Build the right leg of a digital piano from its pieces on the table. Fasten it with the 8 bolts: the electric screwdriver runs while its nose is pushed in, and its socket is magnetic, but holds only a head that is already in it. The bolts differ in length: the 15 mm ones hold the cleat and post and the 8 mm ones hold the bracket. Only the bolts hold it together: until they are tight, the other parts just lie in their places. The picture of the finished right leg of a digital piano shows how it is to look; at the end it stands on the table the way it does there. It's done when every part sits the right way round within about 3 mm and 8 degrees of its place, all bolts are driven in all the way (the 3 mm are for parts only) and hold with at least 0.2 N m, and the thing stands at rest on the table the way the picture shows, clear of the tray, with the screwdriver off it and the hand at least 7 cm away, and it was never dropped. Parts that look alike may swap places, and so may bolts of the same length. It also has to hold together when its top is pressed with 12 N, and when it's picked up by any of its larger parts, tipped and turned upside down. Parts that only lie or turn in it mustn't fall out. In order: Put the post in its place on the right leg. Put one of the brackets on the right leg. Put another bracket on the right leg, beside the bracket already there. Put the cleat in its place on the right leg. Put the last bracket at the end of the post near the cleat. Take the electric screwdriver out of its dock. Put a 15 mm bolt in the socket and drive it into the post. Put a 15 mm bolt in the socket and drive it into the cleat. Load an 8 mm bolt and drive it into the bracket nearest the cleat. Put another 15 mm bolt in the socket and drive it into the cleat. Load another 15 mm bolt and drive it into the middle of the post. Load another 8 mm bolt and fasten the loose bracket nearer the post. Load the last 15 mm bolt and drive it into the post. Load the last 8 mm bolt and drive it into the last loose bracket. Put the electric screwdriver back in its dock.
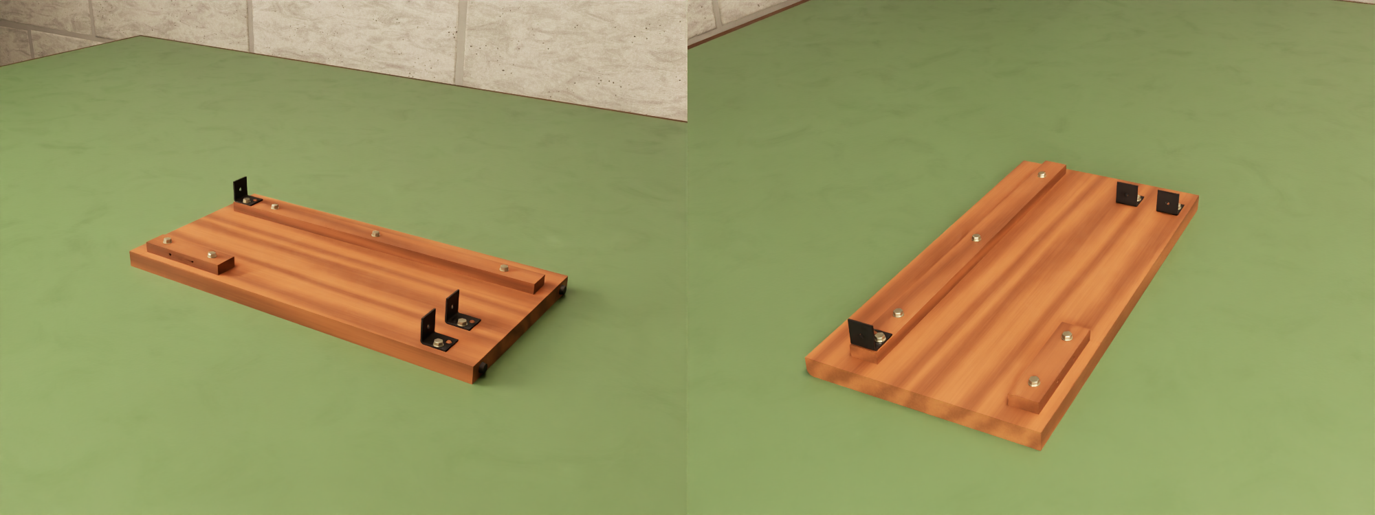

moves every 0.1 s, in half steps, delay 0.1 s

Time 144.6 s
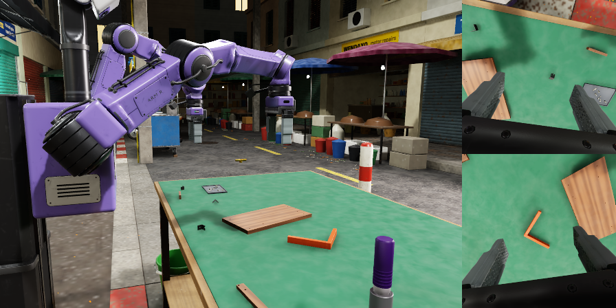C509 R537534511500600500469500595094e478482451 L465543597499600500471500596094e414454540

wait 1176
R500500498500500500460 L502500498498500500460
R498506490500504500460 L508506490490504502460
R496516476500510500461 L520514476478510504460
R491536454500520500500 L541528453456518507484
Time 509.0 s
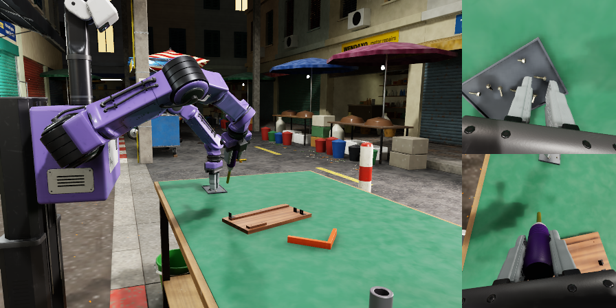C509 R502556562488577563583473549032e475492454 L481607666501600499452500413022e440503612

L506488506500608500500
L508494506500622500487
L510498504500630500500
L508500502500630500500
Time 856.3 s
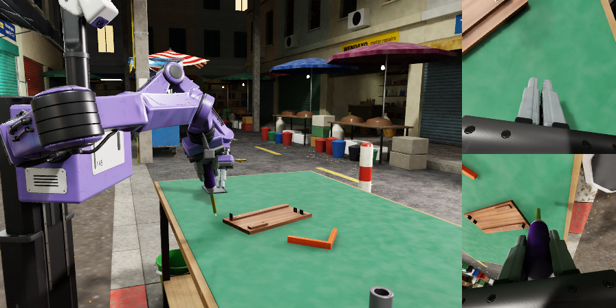C509 R486554487508586551411529465031e438509387 L490592603495590457403505522007e441479608

R544494399478500504500 L504522616522508494500
R552496383476500504500 L504522632524510494500
R554494375474500506500 L502522642526510494500e504532524
R552494371472500506500 L500522644526510494500
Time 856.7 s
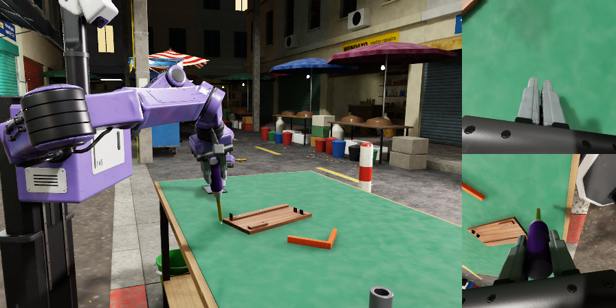C509 R493553471505592540410522462031e434508385 L490595623496595468404505528007e443483611

R550494369470500506500e494492498 L500524646528510494500
R550494367470500506500 L500524648528510496500
R552492367470500504500 L504522648528510496500
R552490367472500504500 L506520644528510496500
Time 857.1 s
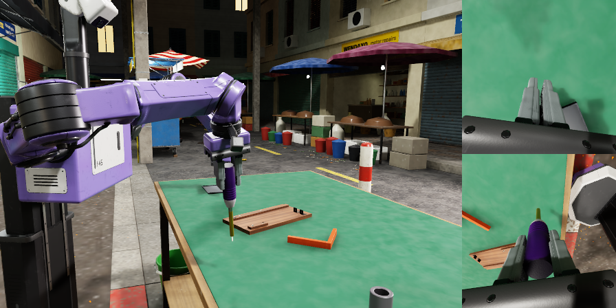C509 R502552449502597525410512459031e434507385 L490599647497598482406504534007e444491616

R550488377472500504500 L506524634526510496500
R546488389474500504500e516492516 L506528618522508496500
R537490413478500504500 L503528586516506498500
R525492438484500502500 L503526552510504498500
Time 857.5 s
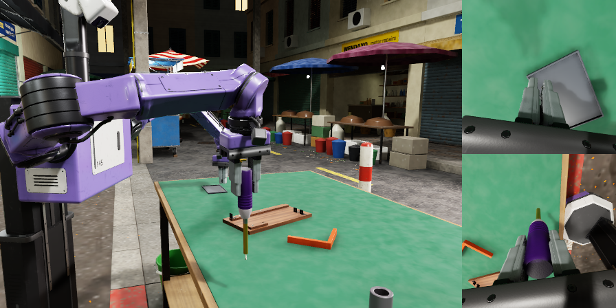C509 R510551429499600510410503458031e436505387 L491603668499600495408500539007e446502620

R513496464 L502516524506502498500
R506496482 L500508508
hold
hold
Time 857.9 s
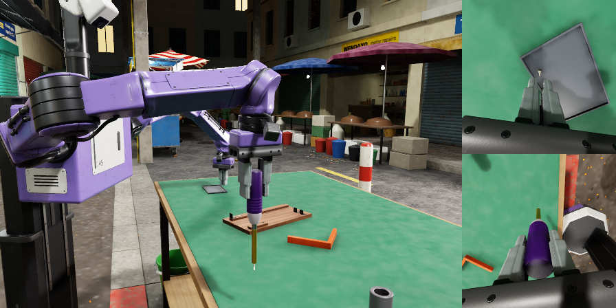C509 R513551423498600505409500457031e437505388 L491606673499600499408500540007e446504621

hold
hold
L500500500
hold
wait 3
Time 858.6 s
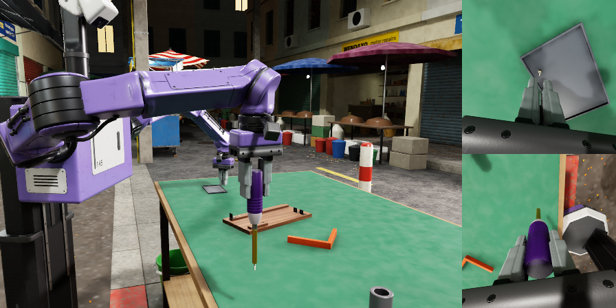C509 R513551423498600504410500457031e437505388 L492606673499600499408500540007e446504621

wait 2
L500500500500500500504
L498502496
L496504492
L494506488
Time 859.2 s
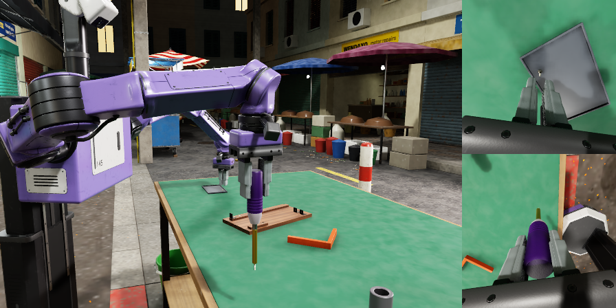C509 R513551423498600504410500457031e437505388 L491606672499600499408500540011e446504621

L494506486
L494506486
L494508488500498498500
L494508488
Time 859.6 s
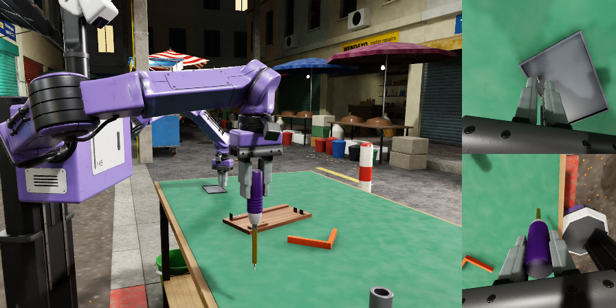C509 R513551423498600504410500457031e437505388 L490608670499600499408500540011e446502620

L494508488
L494506488
L494506488
L494508490
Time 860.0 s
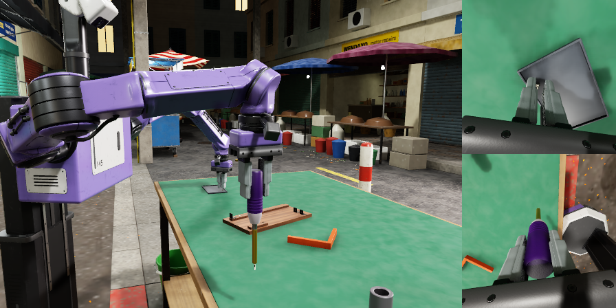C509 R513551423498600504410500457031e437505388 L490609668500600499408501539011e446501620

L494508490500498500500
L494510494
L498508496
L498508500
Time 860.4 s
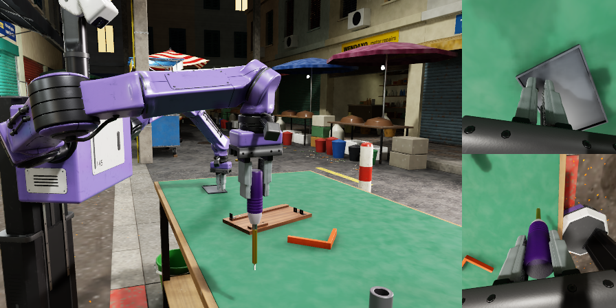C509 R513551423498600504410500457031e437505388 L489610667500600499408501538011e446501620

L500506500
L498504502
L496502502
L496502502
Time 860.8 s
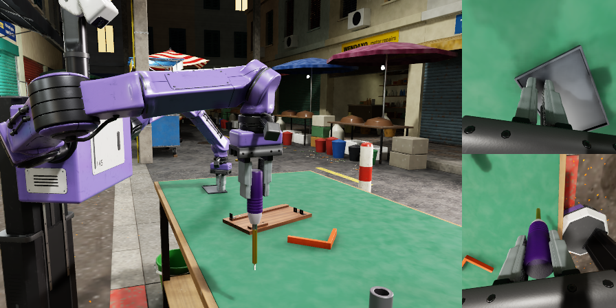C509 R513551423498600504410500457031e437505388 L489611667500600499408500538011e446502620

L496504500
L498506500
L498506500
L498504500
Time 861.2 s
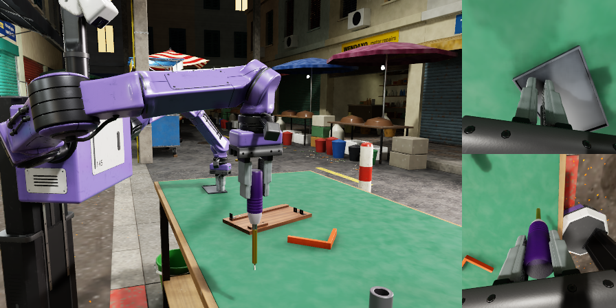C509 R513551423498600504410500457031e437505388 L488612667500600499408500538011e446502620

L498502500
hold
L500500500500500500495
L500500500
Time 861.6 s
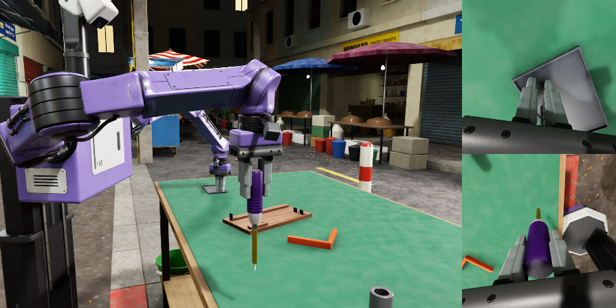C509 R513551423498600504410500457031e437505388 L488612667500600499408501539010e446502620

hold
hold
hold
hold
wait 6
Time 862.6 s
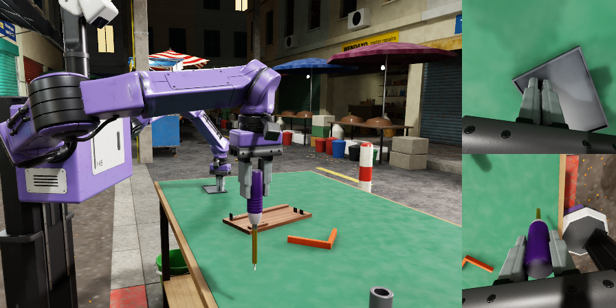C509 R513551423498600504410500457031e437505388 L488612667500600499408500539006e446502620

L498500500
L494498498
L490498496
L488496494
L488498496
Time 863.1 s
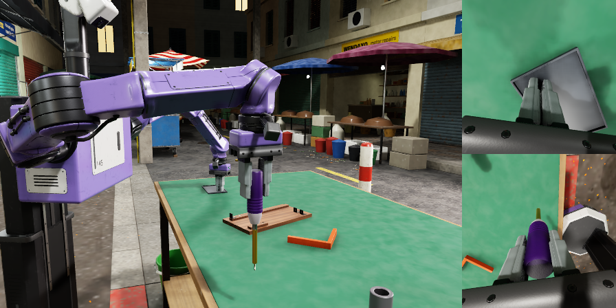C509 R513551423498600504410500457031e437505388 L487612667500600499408501538006e445501620

L488498496
L486500496
L484500496
L486500496
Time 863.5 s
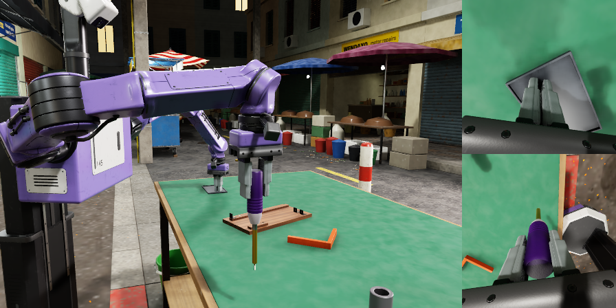C509 R513551423498600504410500457031e437505388 L485612666500600499408500538006e445500620

L488500496
hold
L496502498
hold
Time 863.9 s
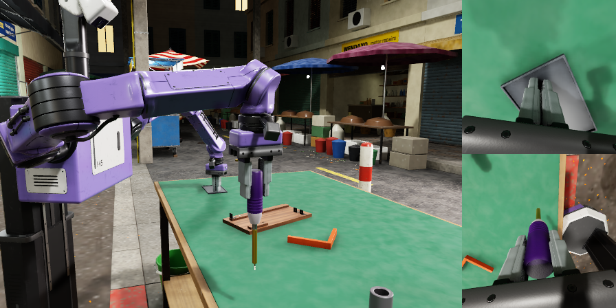C509 R513551423498600504410500457031e437505388 L483612665500600499408500539006e444499620

hold
hold
hold
L500498500500500500506
hold
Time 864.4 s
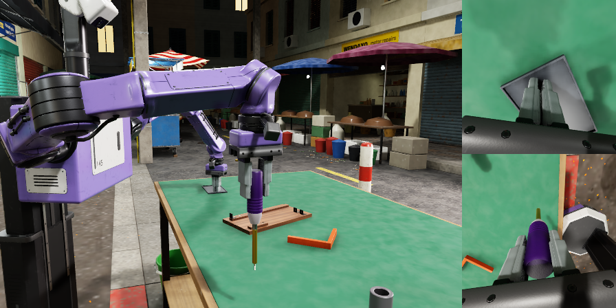C509 R513551423498600504410500457031e437505388 L483612665500600499408500539006e444499620

hold
L498498500
L500494500
L500484502e492490502
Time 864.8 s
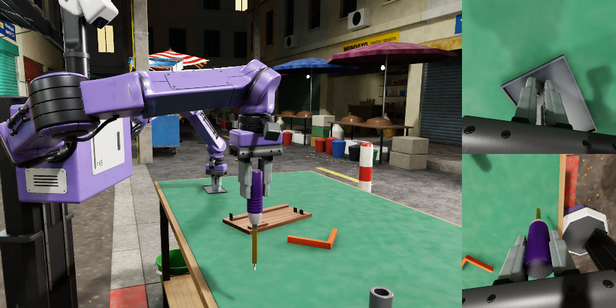C509 R513551423498600504410500457031e437505388 L483612665500600499408500539012e444499620

L504474506
L506468516
L510470524500500500497
L512478530
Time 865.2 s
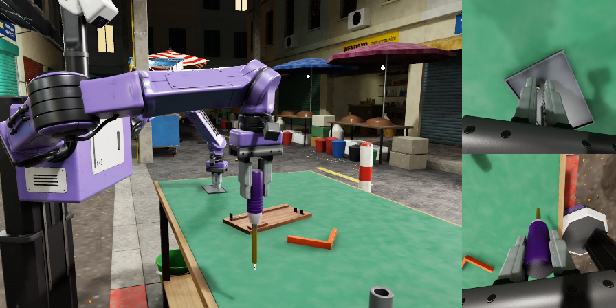C509 R513551423498600504410500457031e437504388 L484607667500600499408500539010e443497620

L512486530
L508494524
hold
hold
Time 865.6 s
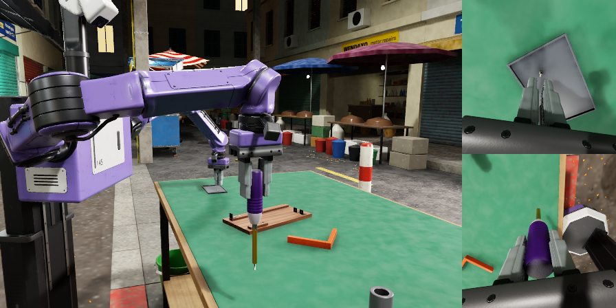C509 R513551423498600504410500457031e437504388 L486606671500600499408500538009e443499621

hold
hold
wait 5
L500502500
L500506500
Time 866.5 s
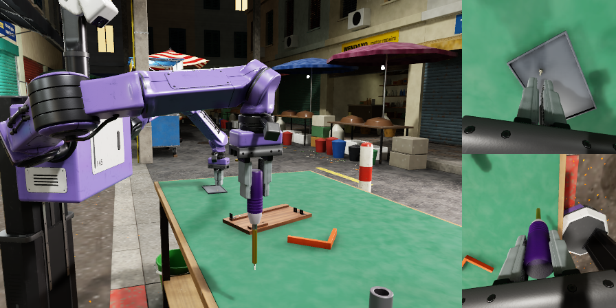C509 R513551423498600504410500457031e437504388 L486606671500600499408500538009e443499621

L500514500
L502524500500502500500
L502530500
L502528500
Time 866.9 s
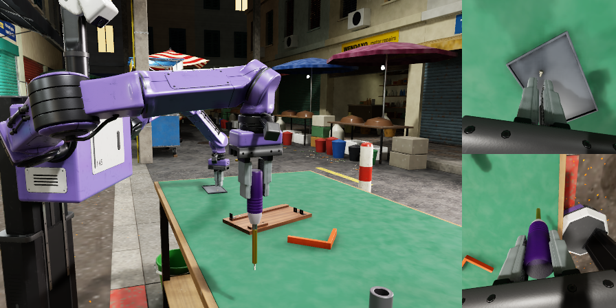C509 R513551423498600504410500457031e437504388 L486608671500600499408500539009e444502622

L500524500
L500516500
hold
hold
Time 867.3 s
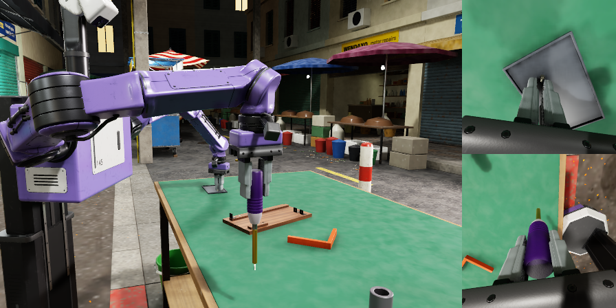C509 R513551423498600504410500457031e437504388 L486612671500600499408500539009e444504622

hold
L500500502500500500503
L500500502500500500503
L500500500500500500495
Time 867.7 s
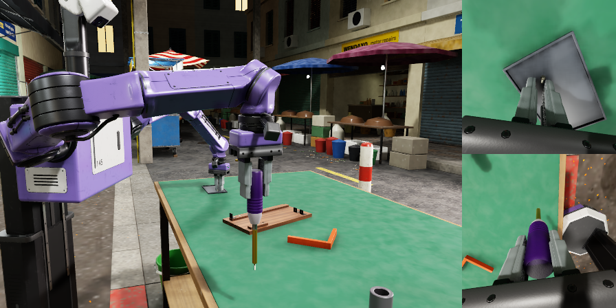C509 R513551423498600504410500457031e437504388 L487612672500600499408500539012e444505622

hold
L498500500500500500495
hold
hold
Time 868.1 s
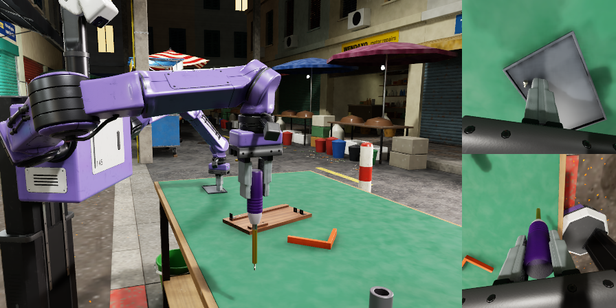C509 R513551423498600504410500457031e437504388 L486612672500600499408500539000e444505622

hold
hold
hold
hold
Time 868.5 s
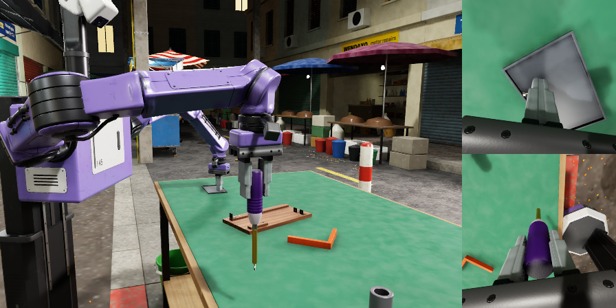C509 R513551423498600504410500457031e437504388 L486612672500600499408500539000e444505622

hold
hold
L500500500500500500514
L500500500500500500509
hold
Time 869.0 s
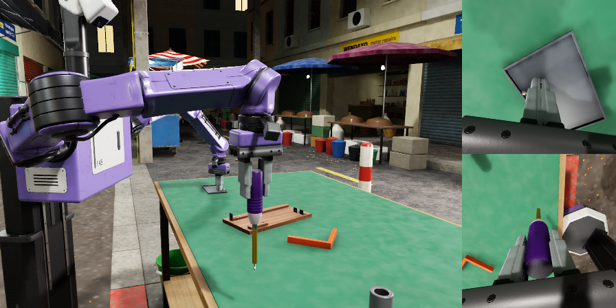C509 R513551423498600504410500457031e437504388 L486612672500600499408500539013e444505622

L500494500
L502488500
L500478502
L498470502
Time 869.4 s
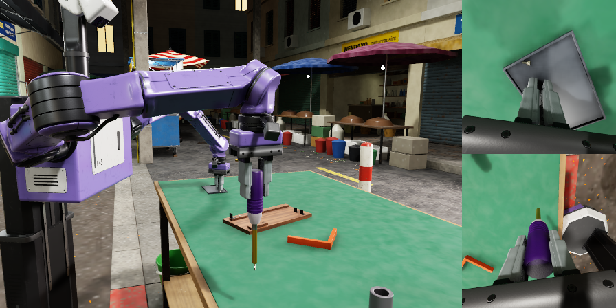C509 R513551423498600504410500457031e437504388 L487612672500600499408500539008e444504622

L498466502
L496470502
hold
L498490502
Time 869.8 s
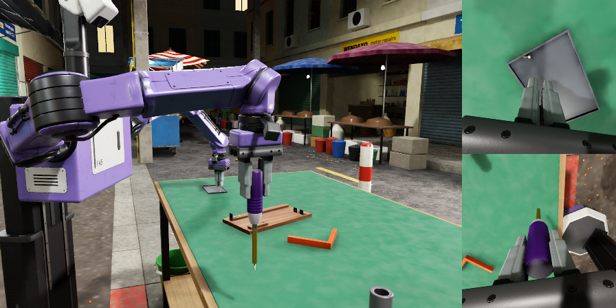C509 R513551423498600504410500457031e437504388 L486606672500600499408500539008e443500621

hold
hold
hold
hold
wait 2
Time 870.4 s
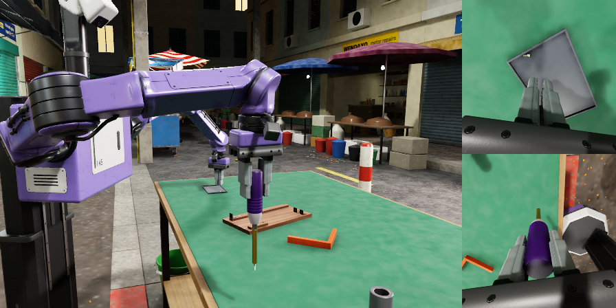C509 R513551423498600504410500457031e437504388 L486606672500600499408500539008e443500621

hold
hold
hold
hold
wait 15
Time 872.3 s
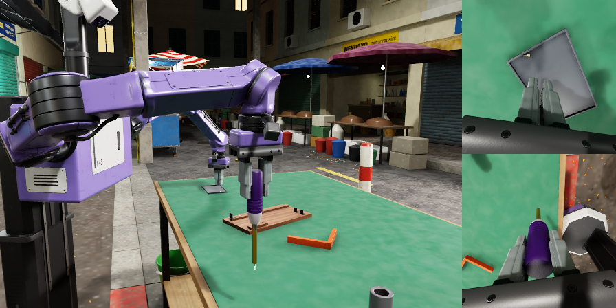C509 R513551423498600504410500457031e437504388 L486606672500600499408500539008e443500621

hold
hold
hold
hold
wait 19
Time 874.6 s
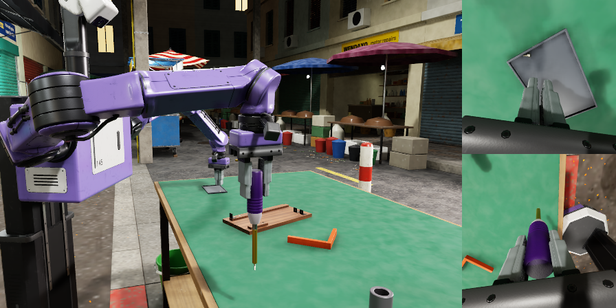C509 R513551423498600504410500457031e437504388 L486606672500600499408500539008e443500621

hold
hold
hold
hold
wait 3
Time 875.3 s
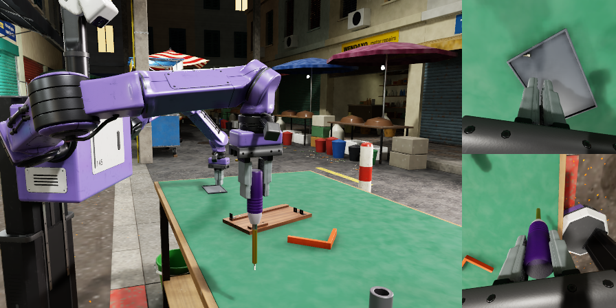C509 R513551423498600504410500457031e437504388 L486606672500600499408500539008e443500621

hold
hold
hold
hold
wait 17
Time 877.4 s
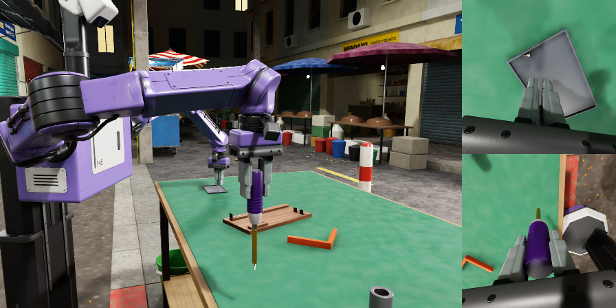C509 R513551423498600504410500457031e437504388 L486606672500600499408500539008e443500621

hold
hold
hold
hold
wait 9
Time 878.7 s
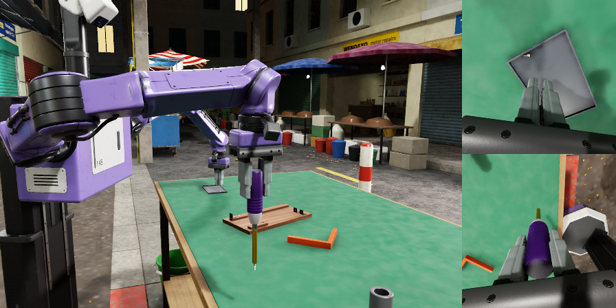C509 R513551423498600504410500457031e437504388 L486606672500600499408500539008e443500621

hold
hold
hold
hold
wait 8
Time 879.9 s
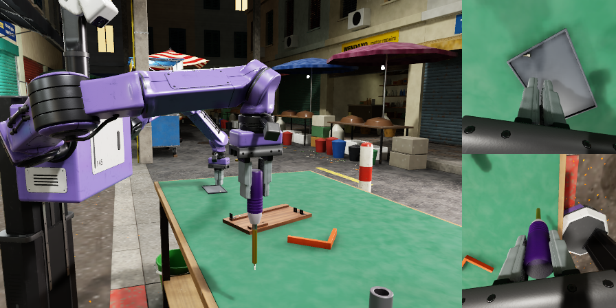C509 R513551423498600504410500457031e437504388 L486606672500600499408500539008e443500621

hold
hold
hold
hold
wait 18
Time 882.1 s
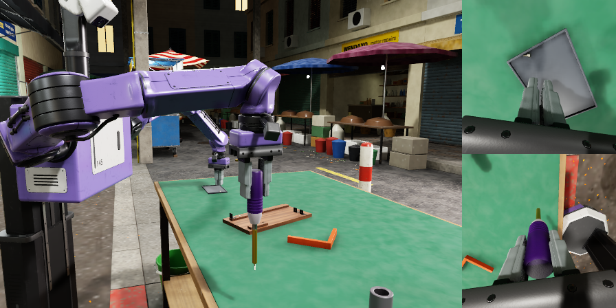C509 R513551423498600504410500457031e437504388 L486606672500600499408500539008e443500621

hold
hold
hold
hold
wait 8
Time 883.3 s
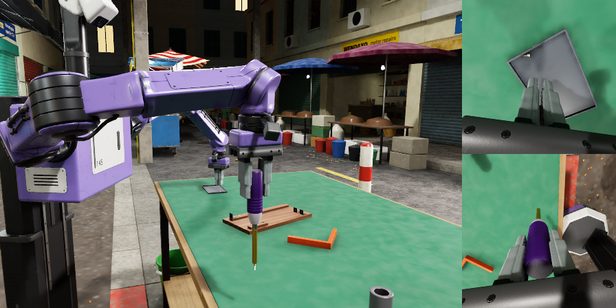C509 R513551423498600504410500457031e437504388 L486606672500600499408500539008e443500621

hold
hold
hold
hold
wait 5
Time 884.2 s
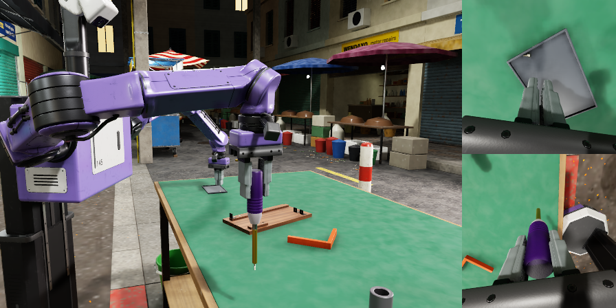C509 R513551423498600504410500457031e437504388 L486606672500600499408500539008e443500621

hold
hold
hold
hold
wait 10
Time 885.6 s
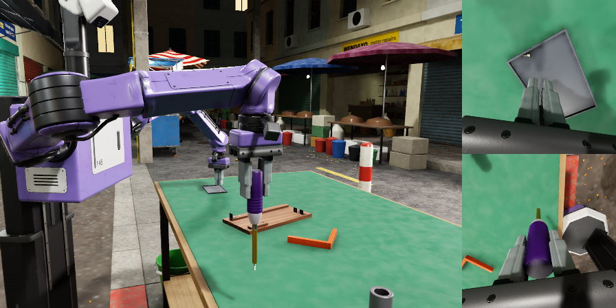C509 R513551423498600504410500457031e437504388 L486606672500600499408500539008e443500621

hold
hold
hold
hold
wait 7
